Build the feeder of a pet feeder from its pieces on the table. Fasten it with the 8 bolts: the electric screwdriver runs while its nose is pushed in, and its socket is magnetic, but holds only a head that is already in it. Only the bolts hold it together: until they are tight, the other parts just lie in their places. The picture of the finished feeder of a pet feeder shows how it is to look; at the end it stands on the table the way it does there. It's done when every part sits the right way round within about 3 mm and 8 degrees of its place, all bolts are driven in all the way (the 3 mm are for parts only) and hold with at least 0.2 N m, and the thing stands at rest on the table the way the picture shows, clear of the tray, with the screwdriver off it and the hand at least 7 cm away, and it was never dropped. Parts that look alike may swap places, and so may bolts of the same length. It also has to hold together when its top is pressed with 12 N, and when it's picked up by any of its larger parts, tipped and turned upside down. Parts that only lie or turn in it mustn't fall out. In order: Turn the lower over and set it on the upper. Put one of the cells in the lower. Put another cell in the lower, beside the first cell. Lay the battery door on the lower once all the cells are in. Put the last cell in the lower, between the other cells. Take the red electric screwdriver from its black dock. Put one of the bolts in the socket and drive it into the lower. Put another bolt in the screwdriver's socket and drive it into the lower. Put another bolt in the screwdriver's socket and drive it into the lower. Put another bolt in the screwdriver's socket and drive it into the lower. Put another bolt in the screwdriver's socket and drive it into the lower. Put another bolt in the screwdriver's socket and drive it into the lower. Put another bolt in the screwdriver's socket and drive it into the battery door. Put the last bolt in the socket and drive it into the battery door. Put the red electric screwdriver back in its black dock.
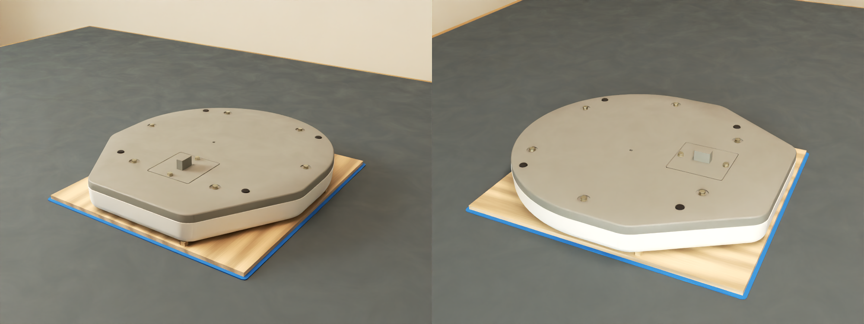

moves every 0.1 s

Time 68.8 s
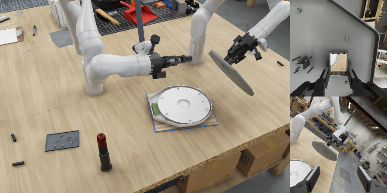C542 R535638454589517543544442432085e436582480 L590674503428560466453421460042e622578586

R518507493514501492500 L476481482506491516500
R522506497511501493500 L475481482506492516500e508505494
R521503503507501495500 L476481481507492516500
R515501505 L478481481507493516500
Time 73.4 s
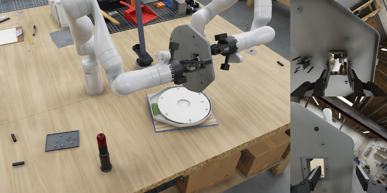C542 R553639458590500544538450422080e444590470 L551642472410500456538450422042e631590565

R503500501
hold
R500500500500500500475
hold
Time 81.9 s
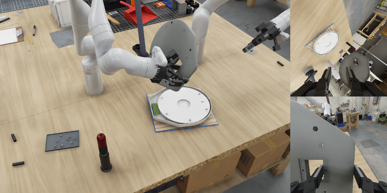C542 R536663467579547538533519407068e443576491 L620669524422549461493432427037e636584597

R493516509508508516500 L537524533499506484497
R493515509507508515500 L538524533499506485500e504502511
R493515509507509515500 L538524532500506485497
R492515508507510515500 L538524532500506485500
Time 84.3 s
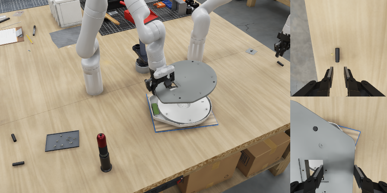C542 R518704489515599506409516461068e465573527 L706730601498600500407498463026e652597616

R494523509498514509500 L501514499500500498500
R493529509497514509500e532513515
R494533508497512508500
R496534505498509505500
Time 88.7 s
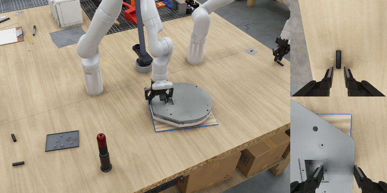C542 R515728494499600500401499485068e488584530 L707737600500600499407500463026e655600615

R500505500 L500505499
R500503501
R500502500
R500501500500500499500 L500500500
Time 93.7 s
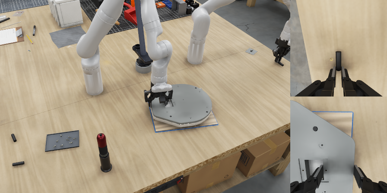C542 R515731494500600500401500484068e489585528 L706738600500600500407500463012e656600615

R499501500
R499502501
hold
R498502501
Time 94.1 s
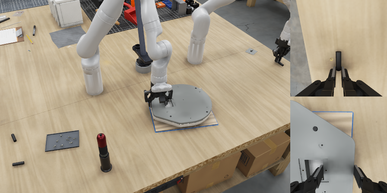C542 R515732494500600500401500484068e490585528 L706738600500600500407500463012e656600615

R498502501501501500500
R499502501501501501500
R499502500
hold
hold
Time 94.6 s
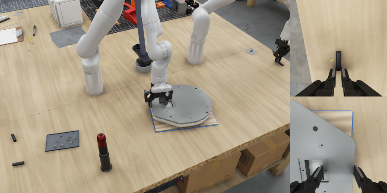C542 R515732494500600501401500485068e490585528 L706738600500600500407500463012e656600615

hold
hold
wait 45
R499501500500500500514 L500497500
R499501500500500501512 L501491500
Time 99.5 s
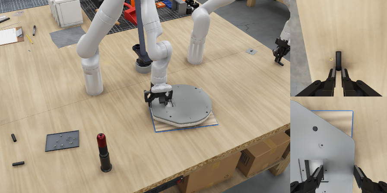C542 R515732494500600501401500485070e490585527 L706737600500600500407500463012e656600615

L498481498
L492470495501500500500
R501497500 L481468489501501500500
R500491500 L467478481502502500500
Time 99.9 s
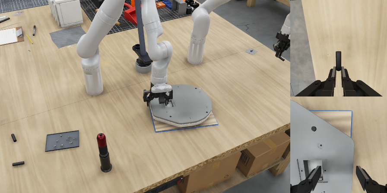C542 R514731494499600501401499485080e490586528 L701726597500600500407500464012e648593614

R497483498499499499500 L456491476503502501500
R489476495500497500500 L453494473503502501500
R478476489500494500492 L454494475502501501500
R466486481500490500500 L454495474502502501500
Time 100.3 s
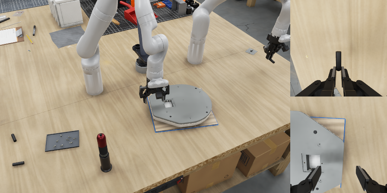C542 R508722491500600500402500478078e481580529 L682723586500600504406501466012e638584605

R458496476500487500487 L454495473502502501500e477486483
R455499475500486500500 L454496473502502501500
R455499477500486500494 L455498475502502501500
R456501477500487501500e482495480 L456498476502502501500
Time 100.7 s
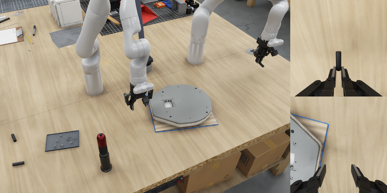C542 R489722481500600500409500459061e471576519 L662722576499600508405501469012e628579597

R458502478500488501494 L458497477502501501500
R459502478500488501500 L459497477502501501500
R459501479500488500495 L459498477502502501500
R460501479500488500500 L459498477502502501500
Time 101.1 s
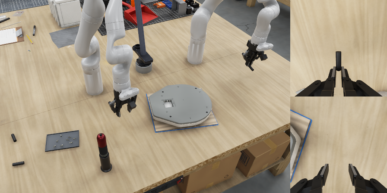C542 R472723472500600501418500443050e463574510 L645721566498599511404501471012e619576590

R459501480500488500500 L459497476502502501500
R460501479499488500494 L460497476502501501500
R459500479499488500500 L460498475502501501500
R458499479500488501495 L461498475502502501500
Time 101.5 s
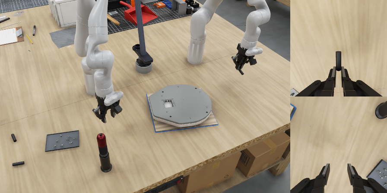C542 R454723463500600500429500429039e453574502 L628720556498599514404502473012e612574583

R458499478500488501500 L460498476502502501500
R458500478500488501494e482503483 L460498477502502501500
R458500478500488500500 L459498476
R457500475500487500494 L457498475502501501500
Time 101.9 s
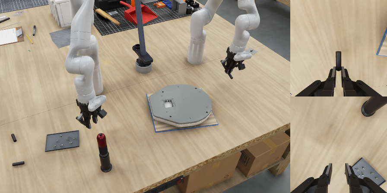C542 R437722454500600500443500418027e443575495 L611719546498599516403502475012e606574576

R456500475500486500500 L455498474502502501500
R455500475500486501500 L455497474503502501500
R454500475500486500500 L454497475502502501500e490506478
R453500475500486500500 L453498475502502501500
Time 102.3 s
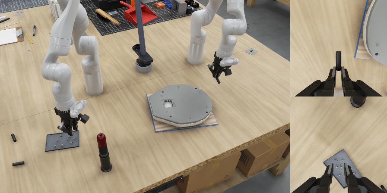C542 R417723444500600500462500408026e432577487 L591718536498598520402502478012e600576567

R453500476500486500500 L453498475502502502500
R455499475500486500500e476510483 L453497473502502502500
R454500475500487500500 L453497473502502501500
R454500475500486500500 L453497473503501501500
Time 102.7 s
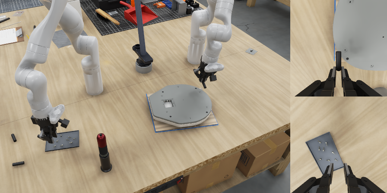C542 R398722433500600500481500402026e421582480 L571717525497597523402501481012e594580556

R453501476500486501500 L453497473503501501500
R454502476500486500500 L453497473502502501500
R454502476500486500500 L452498474502502501500
R453501476499486500500 L452499473502502501500
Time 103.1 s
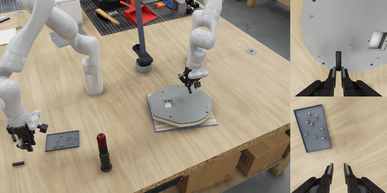C542 R378723423500600500503500400026e407588474 L551715514496596527401501483012e585586545

R455501475499486500500 L452499473502502501500
R455504477500487500500 L453499474502501501500
R465513481500490500500 L461506478502501501500
R474523488500493501500 L471516484
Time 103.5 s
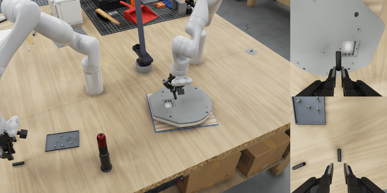C542 R361726415500600500519500402026e394597469 L533717504496595530401501485012e574595534

R488526494500496500500 L484521491501501501500
R495519496e497511491 L494518495
R498510499 L500511498
L501504500
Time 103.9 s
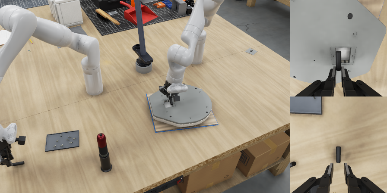C542 R359733414501600500522500402026e391603465 L530723502496595531401500486012e571601529

hold
hold
hold
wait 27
L500501500
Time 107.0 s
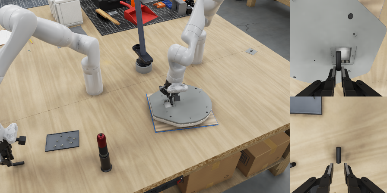C542 R359733414500600500522500402026e391603465 L530723502495595531401500486012e571600529

R500505500500500501500 L500504500500499500500
R499510500 L500507500
R499512501 L500509500
R499509501500500500481 L500508500
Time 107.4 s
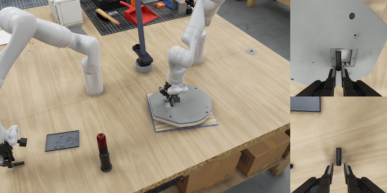C542 R359737414500600500522500402026e391605464 L530725502495595531401500485012e571602528

R500504500 L500507499
L500505498
hold
hold
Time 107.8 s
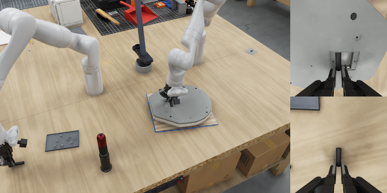C542 R359737414500600500522500402011e390605463 L530727502495595531401500485012e571603527

hold
hold
hold
hold
hold
hold
hold
hold
hold
R500501500
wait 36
R500499500 L500500499500500500514
R500494500 L500500499500500500506
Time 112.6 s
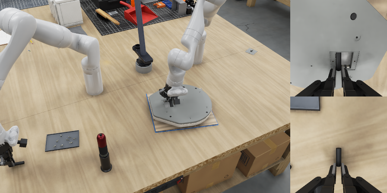C542 R359737414500600500522501402010e390605463 L530727502495595531401500485012e571603527

R501485500
R506474502500502501500 L500500500
R514468507500504501500 L500498501
R498510499500499499500 L500500500
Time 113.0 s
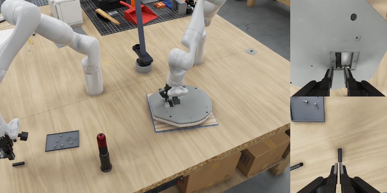C542 R363727415499600500519500402004e395598468 L530727501495595531401500485026e571603527

hold
hold
L500500500
hold
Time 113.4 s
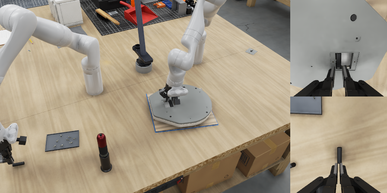C542 R359734415500600500522500402004e391603465 L530727501495595531401500485018e571603526

hold
hold
hold
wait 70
R500500500500500500506
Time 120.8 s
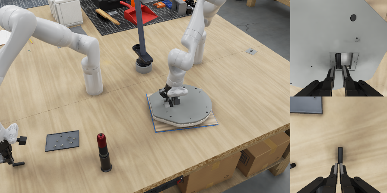C542 R359734415500600500522500402004e391603465 L530727501495595531401500485018e571603527

hold
hold
hold
hold
R500496500 L500495500
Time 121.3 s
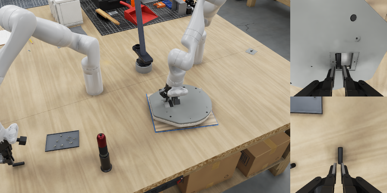C542 R359734415500600500522500402010e391603465 L530727501495595531401500485018e571603527

R499490500 L500490500
R497483504500504500505 L507484503499501500500
R496482511500509500500 L518482510499502501500
R494486518500514500500 L531485517498504501500
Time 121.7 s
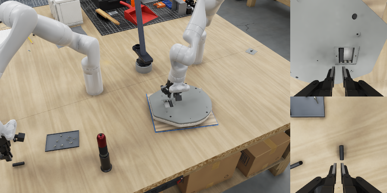C542 R358729417500600500516500401014e392600468 L534722503495595530401499486018e574598531

R493493522500518500505 L540493523498506501500
R491498524500519500500 L545499526498507501500
R491498523500519500503 L546500526498506502500
R490497523500519500500 L544500528498506502500
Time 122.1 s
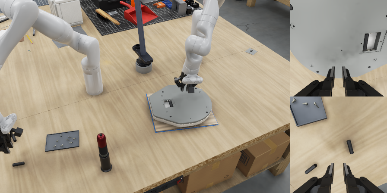C542 R355726426500600500489500401021e393595472 L551720513496596527400497495018e585589540

R491498524500520500504 L543501528497507501504
R491498524501520500500 L542501529497507501500
R491498523500519500500e503495505 L542501531498507501500
R491498524500519500500 L543501531498507501500
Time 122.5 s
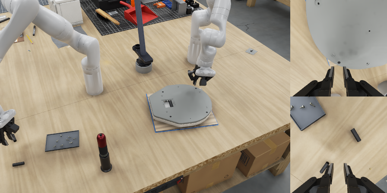C542 R351726436500600501461500408025e393593475 L570721525496597524400495506022e594583552

R491498524500519500500 L542500530497506501500
R491497522500519500500 L543500530497506500500
R492499523500519499500 L543500530498507500500
R492500524500519500500 L542500532498507501503e519491531
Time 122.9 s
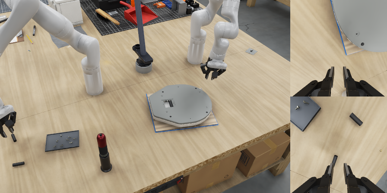C542 R348725446501600500437501423025e393590478 L588721538497598521401494516022e602578564

R492502524500519500500 L541500533497507501500
R493510522500517500500 L540501534497507501500
R493519518500514500500 L539502534498506500495
R497522512501509500500 L539502534498506500500
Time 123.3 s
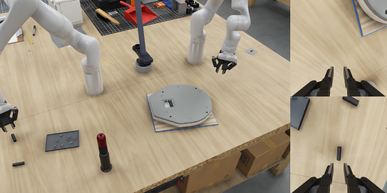C542 R345729455501600500420501440025e391591479 L605721552497599517404493526024e608575577

R498517504 L539501533498507500496
R500511500500501500500 L539500534497507500500
L537500535498506500500
L535501536498506500500
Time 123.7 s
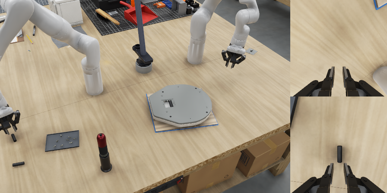C542 R344734456501600501417501444025e388593478 L621722566498599514407493536020e612573590

L534501535498507500500
L532501536498507500500
L532500534498506500500
L532499534498506500500
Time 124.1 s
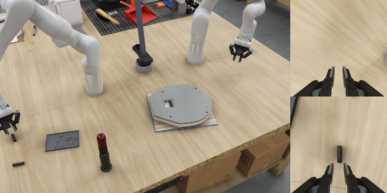C542 R344734456501600501417501444025e388593478 L635722581498599510411494545020e615573602

L533500536498506500500
L533501537498506500504
L532501538498507500500
L531501539498507500500
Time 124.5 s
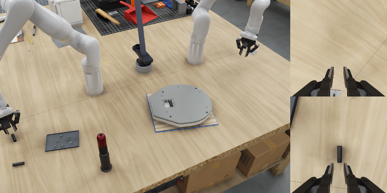C542 R344734456501600500417501444025e388593478 L649722596498600507416495553024e619574614

L530501541498506500500e508508535
L530501542498506500500
L531501542498507499500
L531502542498507500500
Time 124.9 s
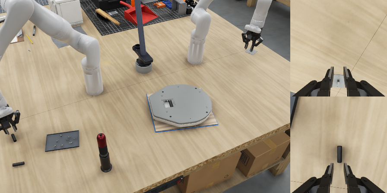C542 R344734456501600500417501444025e388593478 L662723614499600503421497561024e622578629

L531503542498507500503
L528506539498506500503
L521515529499504499503
L513523519500503499495
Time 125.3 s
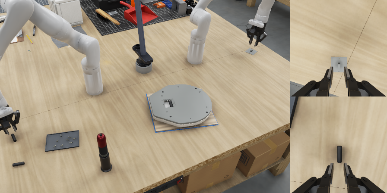C542 R344734456501600501417501444025e388593478 L674726629499600500427499568027e627585642

L505523509
R500500500 L503515503
L501507499
L500502499500500500500
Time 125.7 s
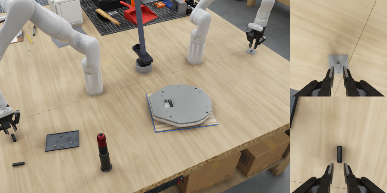C542 R344734456501600501417501444025e388593477 L675733632499600500428499569022e632589645

hold
hold
hold
hold
L500500500
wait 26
R500502500 L500502500
R500507499499500501500 L500505500
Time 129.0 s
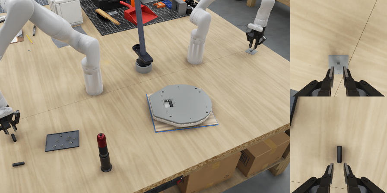C542 R344735456501600500417501444025e388593477 L675733632499600500428499569022e632589645

R500510498 L500508500
R500510498 L501509500
R499506498500500500482 L501509499
L500508499
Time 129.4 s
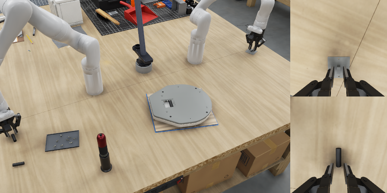C542 R344738455500600500417500444025e387595476 L676737631499600500428499569022e635591645

L500505499
R500500500
L500500500
L499500501500500500478
R500500500500500500495
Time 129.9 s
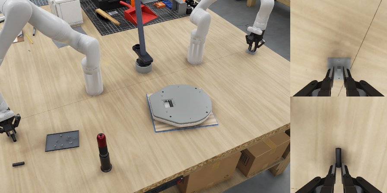C542 R344738455500600500417500444012e387595476 L675738631499600500428499569022e636592645

hold
hold
L500500500
hold
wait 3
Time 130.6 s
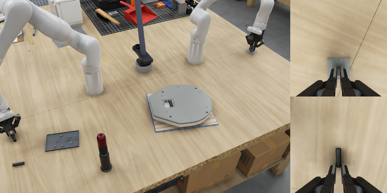C542 R344738455500600500417500444012e387595476 L675738631499600500428499569007e636592645

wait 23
R500497500
R500491500
R503481500
R508470501
